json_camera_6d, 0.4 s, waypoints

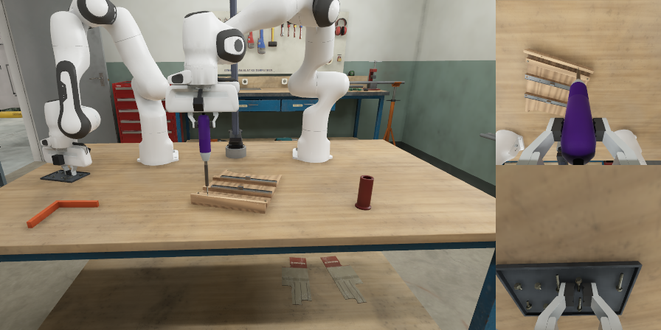R -710 28 1159, 0 95 32, 96 9 -26, 10. L -126 -119 829, 0 94 33, -100 1 -4, 34. Camera 1186, 0 -94 -33
{"right": {"position": [-0.710, 0.028, 1.159], "rotation": [0.280, -0.302, 0.911, 0.960, 0.092, -0.264], "gripper": 0.010}, "left": {"position": [-0.126, -0.119, 0.829], "rotation": [0.038, 0.331, -0.943, -0.999, 0.014, -0.036], "gripper": 0.034}}

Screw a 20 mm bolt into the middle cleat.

{"right": {"position": [-0.710, 0.028, 1.159], "rotation": [0.281, -0.302, 0.911, 0.960, 0.092, -0.265], "gripper": 0.000}, "left": {"position": [-0.126, -0.120, 0.828], "rotation": [0.038, 0.331, -0.943, -0.999, 0.014, -0.036], "gripper": 0.000}}
